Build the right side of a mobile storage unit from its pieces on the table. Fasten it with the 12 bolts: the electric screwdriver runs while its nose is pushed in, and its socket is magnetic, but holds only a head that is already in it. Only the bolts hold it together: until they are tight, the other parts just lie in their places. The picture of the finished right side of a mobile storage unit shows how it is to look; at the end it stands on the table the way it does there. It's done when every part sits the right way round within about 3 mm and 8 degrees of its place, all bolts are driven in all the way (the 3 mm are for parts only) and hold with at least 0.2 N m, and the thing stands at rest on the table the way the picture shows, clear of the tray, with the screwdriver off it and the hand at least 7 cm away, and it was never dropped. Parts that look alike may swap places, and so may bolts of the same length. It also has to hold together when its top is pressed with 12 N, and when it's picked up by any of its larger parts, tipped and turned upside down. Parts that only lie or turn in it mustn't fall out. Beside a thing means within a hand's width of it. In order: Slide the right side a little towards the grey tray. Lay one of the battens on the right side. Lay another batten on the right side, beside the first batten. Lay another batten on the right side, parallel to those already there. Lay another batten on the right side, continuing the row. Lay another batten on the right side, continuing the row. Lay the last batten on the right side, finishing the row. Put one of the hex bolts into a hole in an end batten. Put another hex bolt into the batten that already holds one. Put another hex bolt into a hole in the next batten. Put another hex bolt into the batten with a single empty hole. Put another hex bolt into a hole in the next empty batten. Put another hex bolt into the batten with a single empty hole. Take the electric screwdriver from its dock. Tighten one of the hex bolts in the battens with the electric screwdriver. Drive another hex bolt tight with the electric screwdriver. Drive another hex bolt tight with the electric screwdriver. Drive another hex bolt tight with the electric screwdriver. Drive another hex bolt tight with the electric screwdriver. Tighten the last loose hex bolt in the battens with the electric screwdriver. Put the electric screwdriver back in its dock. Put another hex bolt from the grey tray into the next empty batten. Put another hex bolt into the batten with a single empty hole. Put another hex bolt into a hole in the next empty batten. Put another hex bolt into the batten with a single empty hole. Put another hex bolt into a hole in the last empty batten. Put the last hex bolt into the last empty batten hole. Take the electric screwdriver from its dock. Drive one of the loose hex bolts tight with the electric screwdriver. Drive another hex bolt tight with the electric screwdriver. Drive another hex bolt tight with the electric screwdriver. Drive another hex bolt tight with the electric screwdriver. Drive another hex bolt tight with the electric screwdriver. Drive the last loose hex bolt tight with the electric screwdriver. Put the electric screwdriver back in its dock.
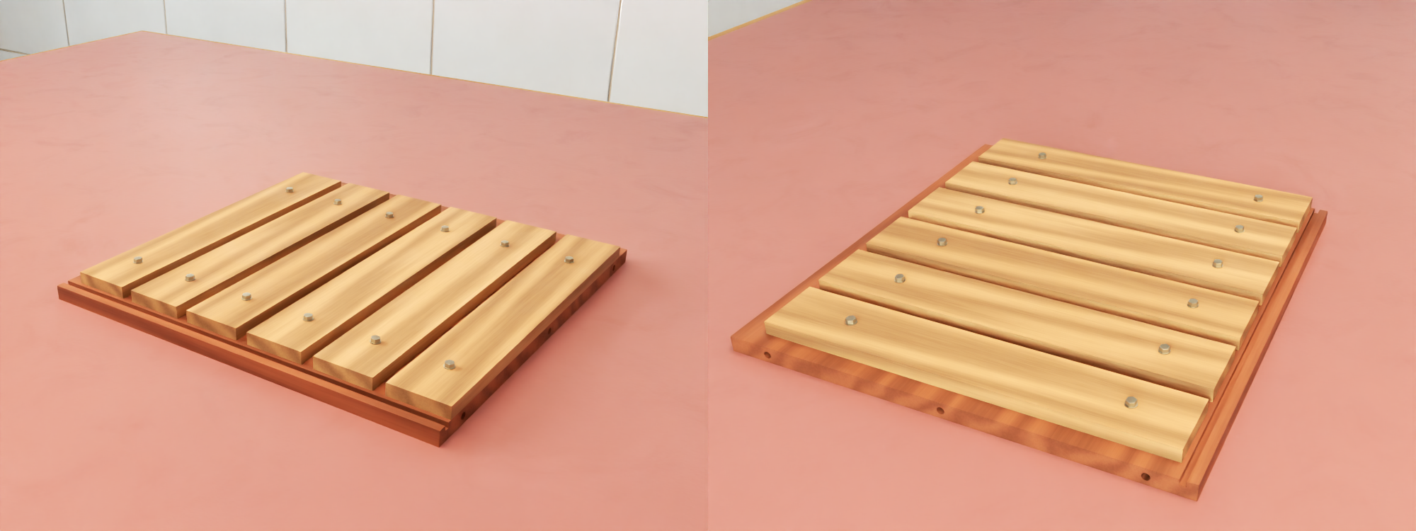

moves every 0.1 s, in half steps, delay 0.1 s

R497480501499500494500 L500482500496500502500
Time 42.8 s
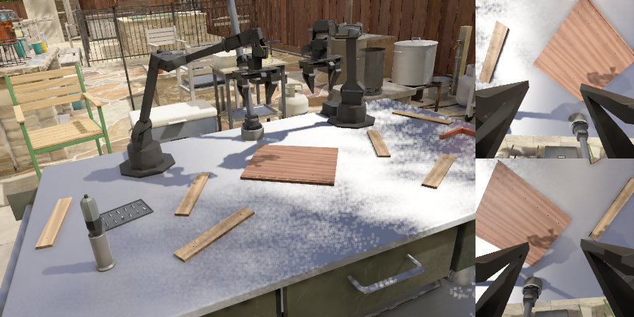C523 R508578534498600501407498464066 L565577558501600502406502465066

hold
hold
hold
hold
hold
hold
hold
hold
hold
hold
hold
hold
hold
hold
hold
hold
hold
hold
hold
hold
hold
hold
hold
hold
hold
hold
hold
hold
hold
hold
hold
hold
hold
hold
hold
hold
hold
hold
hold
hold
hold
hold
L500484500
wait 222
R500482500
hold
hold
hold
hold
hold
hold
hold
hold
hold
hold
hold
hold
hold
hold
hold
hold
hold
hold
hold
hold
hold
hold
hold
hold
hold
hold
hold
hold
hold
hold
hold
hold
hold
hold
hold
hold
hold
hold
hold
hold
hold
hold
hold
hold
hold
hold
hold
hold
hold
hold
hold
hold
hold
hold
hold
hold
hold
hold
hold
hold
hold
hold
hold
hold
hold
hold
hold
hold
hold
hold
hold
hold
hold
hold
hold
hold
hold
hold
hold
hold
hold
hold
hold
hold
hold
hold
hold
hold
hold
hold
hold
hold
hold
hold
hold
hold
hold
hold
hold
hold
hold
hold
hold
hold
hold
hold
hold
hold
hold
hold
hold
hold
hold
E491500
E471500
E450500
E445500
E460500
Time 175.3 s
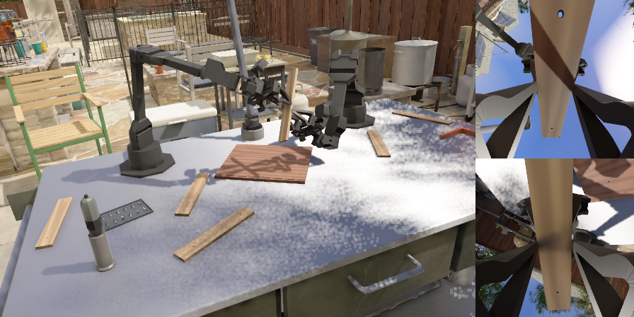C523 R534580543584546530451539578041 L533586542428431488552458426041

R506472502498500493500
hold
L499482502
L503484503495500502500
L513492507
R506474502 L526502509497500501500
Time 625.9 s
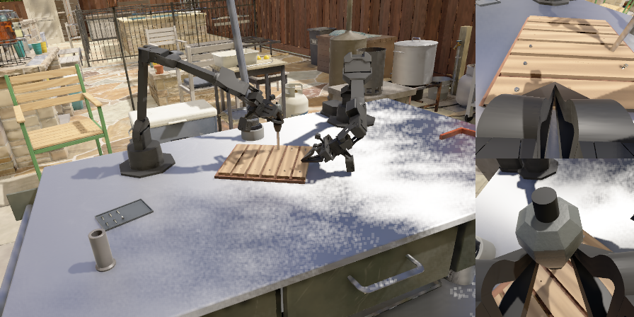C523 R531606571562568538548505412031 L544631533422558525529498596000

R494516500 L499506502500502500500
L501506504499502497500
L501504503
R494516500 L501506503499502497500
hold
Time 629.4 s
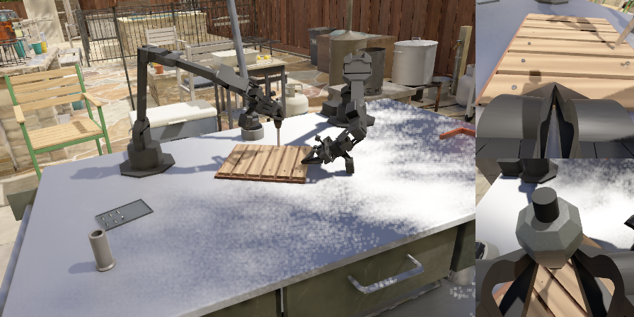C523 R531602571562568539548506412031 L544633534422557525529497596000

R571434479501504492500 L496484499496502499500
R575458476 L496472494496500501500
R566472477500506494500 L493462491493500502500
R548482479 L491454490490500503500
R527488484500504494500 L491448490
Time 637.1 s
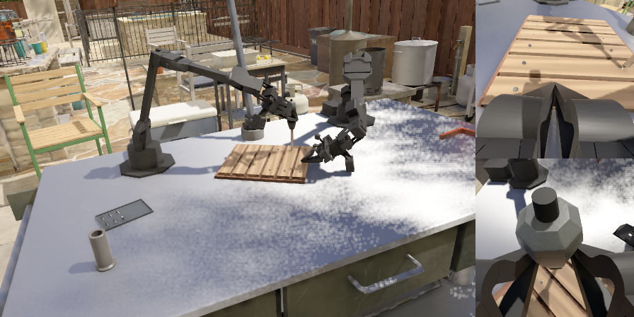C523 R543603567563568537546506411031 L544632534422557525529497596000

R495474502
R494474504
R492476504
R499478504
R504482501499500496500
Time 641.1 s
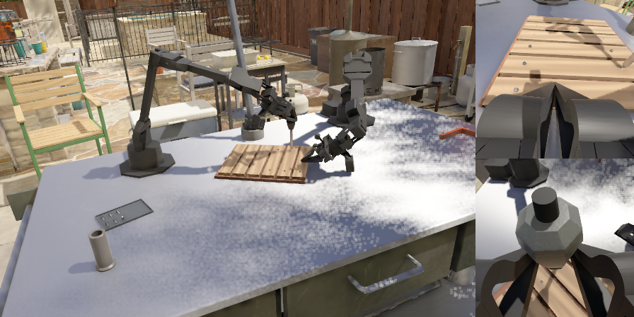C523 R543603567563568537546505411031 L544631534422557525529497596000

hold
hold
R496508499
hold
hold
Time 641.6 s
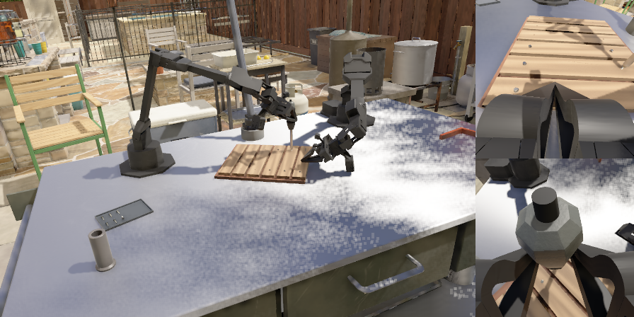C523 R543603567563568537546506412031 L544631534422557525529497596000

hold
hold
hold
hold
hold
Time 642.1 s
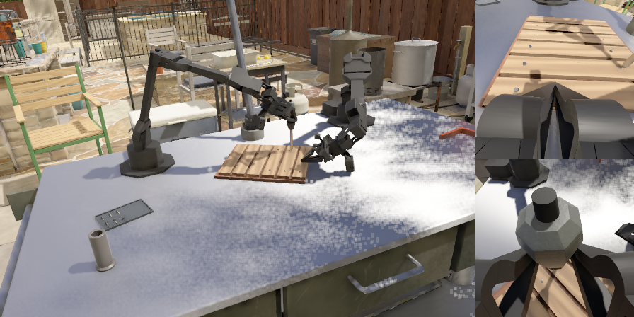C523 R543603567563568537546505412031 L544631534422557525529497596000

hold
hold
hold
hold
hold
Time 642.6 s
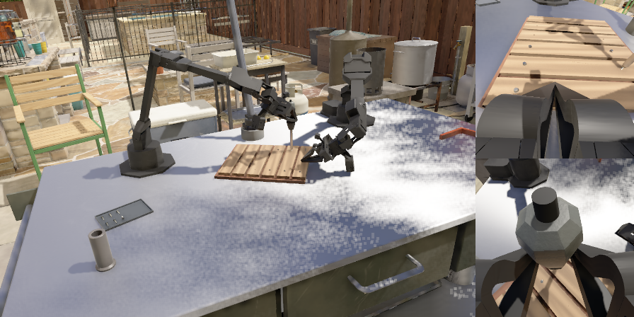C523 R543604567563568537546505412031 L544631534422557525529497596000

hold
hold
hold
R498506499
R498504499497500501500 L493456491
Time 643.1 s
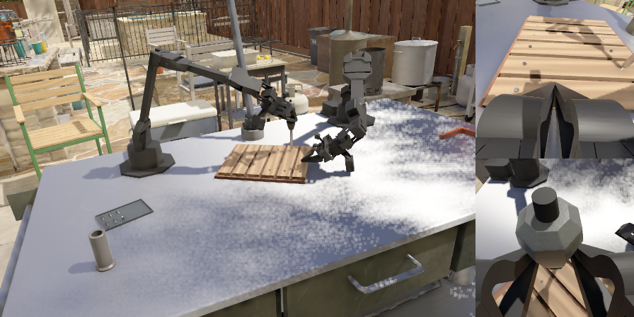C523 R543604567563568537546505412031 L544631534422557525529497596000

R501502498
R503500499
R503500497500502500500
R503496497
hold
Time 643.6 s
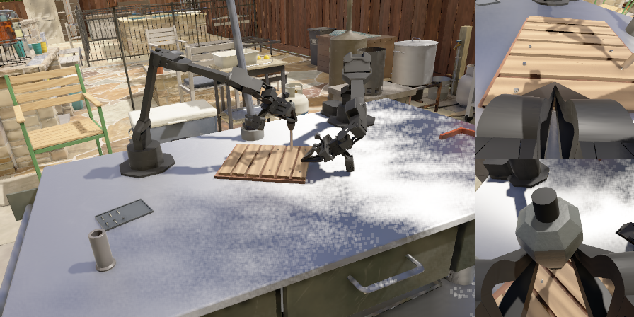C523 R543604567563568537546505411031 L544631534422557525529497596000

R503498497
hold
R503500497
R501502496500500500500
R499506496
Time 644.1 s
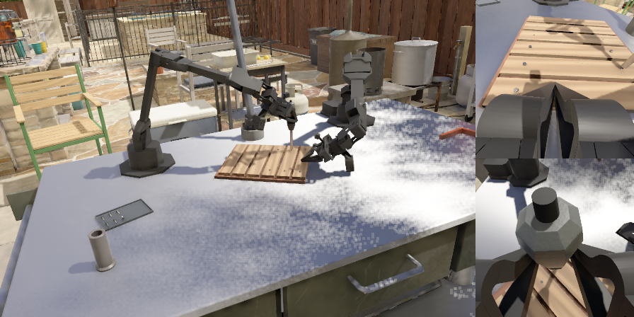C523 R543604567563568537546505411031 L544631534422557525529497596000

R499508497499500502500
R497510497
R497512497
hold
hold
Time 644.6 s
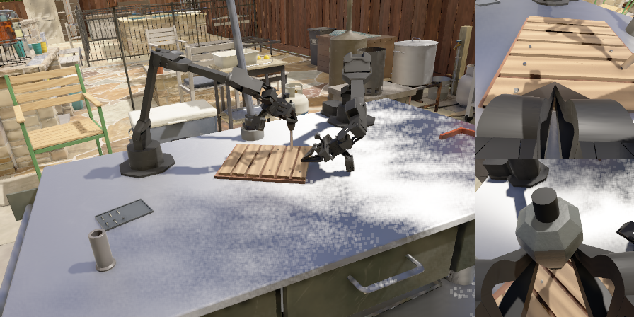C523 R543604567563568537546506411031 L544631534422557525529497596000

hold
hold
R495512496
hold
R496512499
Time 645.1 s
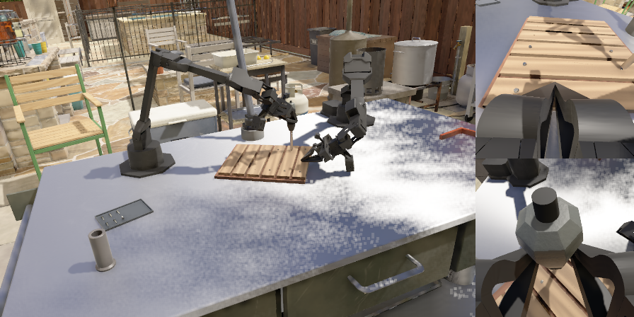C523 R543605567563568537546506411031 L544631534422557525529497596000

hold
hold
R496512499
hold
hold
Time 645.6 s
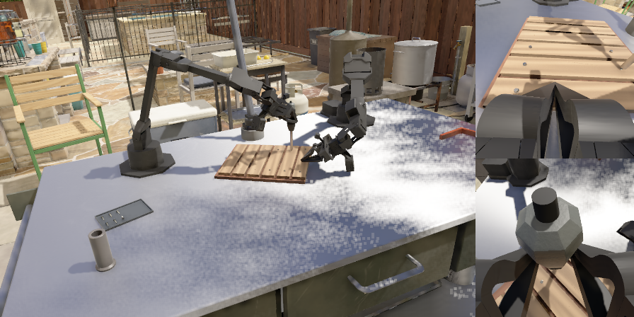C523 R543605567563568537546506411031 L544631534422557525529497596000

R496514499
hold
hold
R496514499499498504500
hold
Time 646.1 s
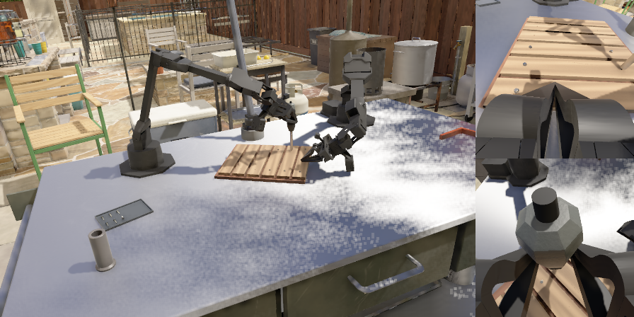C523 R543605567563568537546506411031 L544631534422557525529497596000

hold
R496514499
hold
R497514497
R496514499
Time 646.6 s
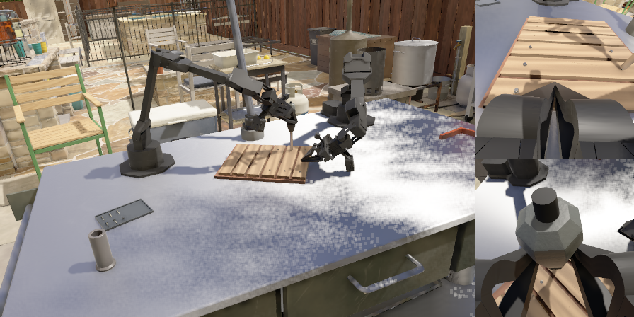C523 R543605567563568537546506411031 L544631534422557525529497596000

hold
R496514499
hold
R496516499
hold
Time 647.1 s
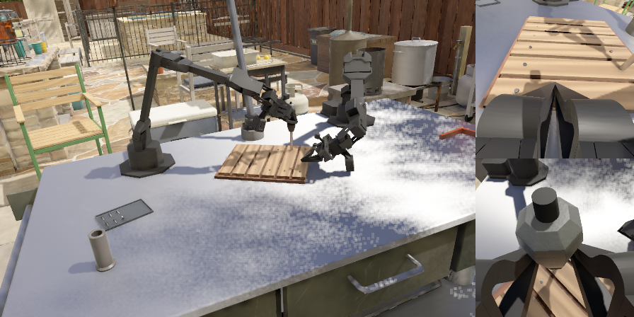C523 R543605567563568537546506411031 L544631533422557525529497596000

hold
hold
hold
R496516499
hold
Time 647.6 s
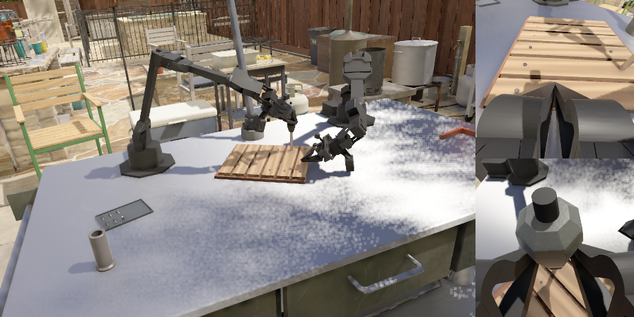C523 R543606567563568537546506411031 L544631533422557525529497596000

R494516498 L493462491
L494472494494500504500
R494516498 L493484495
L492492497497500503500
R494518498 L494498500
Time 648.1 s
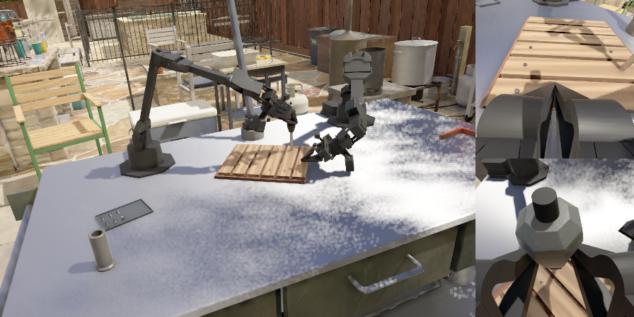C523 R543606567563568537546506411031 L544631533422557525529498596000

L495502502
L497504503500502500500
L499504504
L501504504499502497500
L501504504
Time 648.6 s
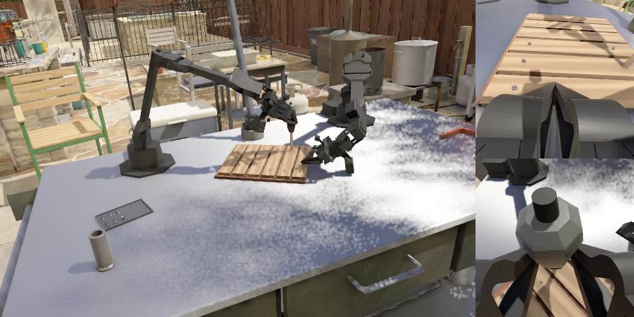C523 R543606567563568537546506411031 L544633534422557525529497596000

L501506504499502497500
hold
hold
hold
hold
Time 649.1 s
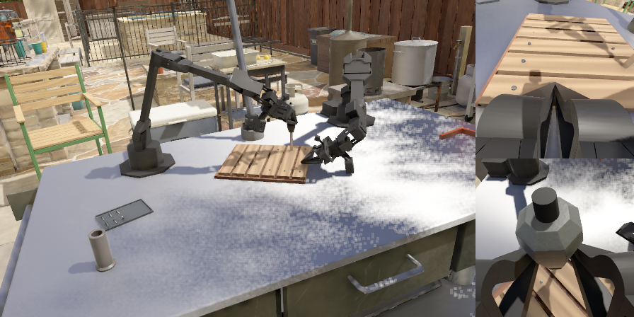C523 R543606567563568537546505411031 L544633534422557525529497596000

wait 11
R497514497
R496510499497500503500 L501508504
R496504499497500501500
R498498499498500499500
R500488500
R503480499499500496500
R504472499
R506464500500502494500
R509456499501502492500
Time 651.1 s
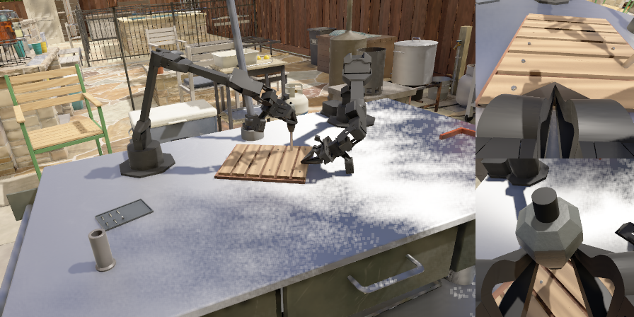C523 R543606567563568537546505411031 L544633534422557525529497596000

R509444499501502490500
R511430500500502487500
R511418500499502485500
R512410502
R519406500501502485500 L501506504
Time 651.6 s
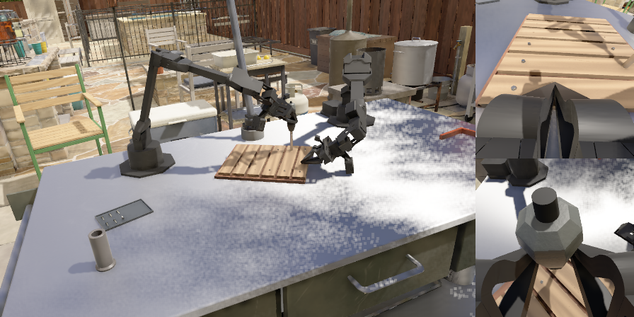C523 R543605567563569537545506411031 L544633534422557525529497596000

R537406498500506487500 L501504504
R555418494500512489500 L499496502
R576432489499520491500 L498484499496502499500
R578456490500522494500 L497472497496500501500
R565470489500518494500 L496460492493500502500
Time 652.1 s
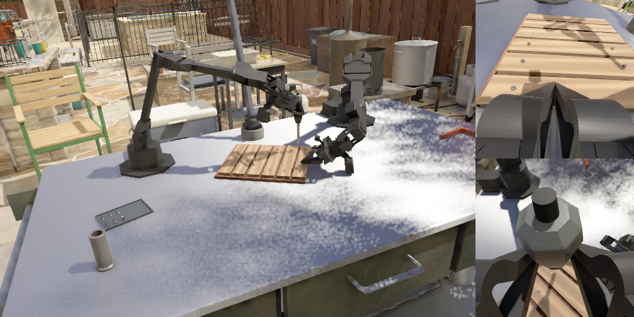C523 R550597565566568532538507408031 L544633534422557526529497596000

R546474491499512491500 L495452490490500503500
R523472489 L494448487
R512462490498504489500 L494444487
R507454492
hold
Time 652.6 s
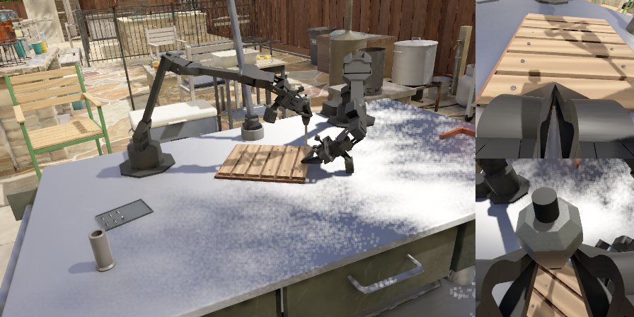C523 R556599564568568528532507405031 L544633534422557526529496596000

hold
R504454495500502489500
hold
hold
hold
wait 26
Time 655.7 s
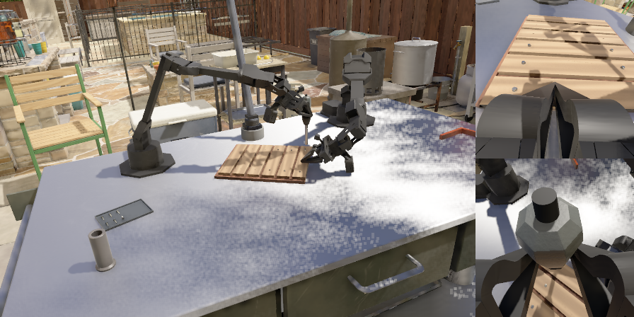C523 R556599564568568527532507405031 L544632534422557526529497596000

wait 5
R504450499
R504448499498500487500
R504452501
R502456501
R500460500500502489500
R501460498
R501458498
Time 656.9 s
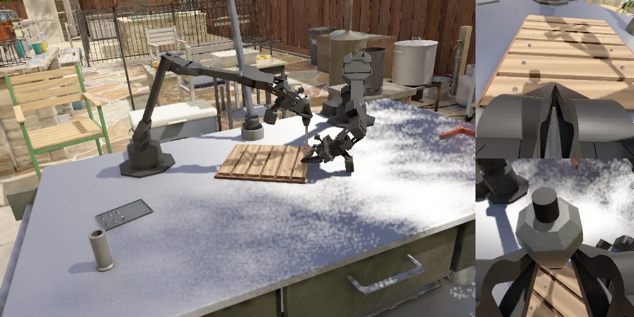C523 R556600563568568527532506405031 L544632534422557526529497596000

R501460498
R498462499497502490500
R499462497
R498462499
R500462500499500491500
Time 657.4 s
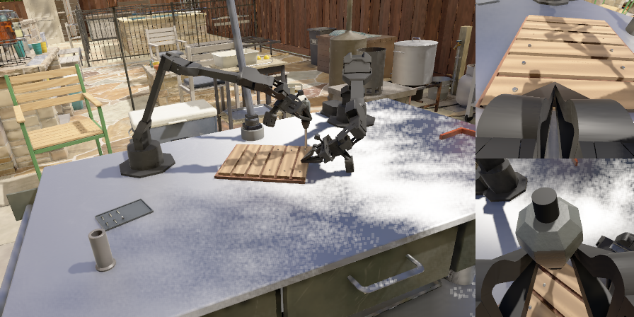C523 R555602563568568526531506405031 L544632534422557526529497596000

R501460503
R501458503499500491500
hold
hold
hold
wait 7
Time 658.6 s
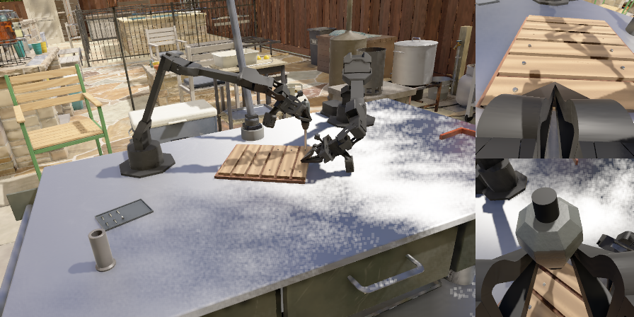C523 R555603563568569526531506405031 L544632534422557526529497596000

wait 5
R502460501
R504466499500500494500
R506474500
R507478498499500496500
hold
R504476501
